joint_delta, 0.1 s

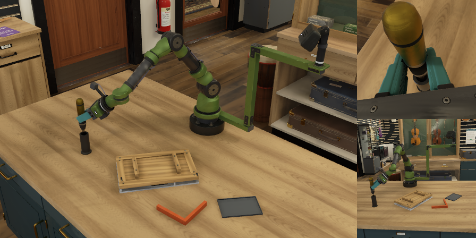R joints 17 32 11 95 -97 54 -85, 535 -224 178, 40 -72 -56, -87 -50 1, 31. Camera 1329 1145 1051, -61 -61 -50, -71 70 0

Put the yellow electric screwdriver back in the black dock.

R493517492508477495537490
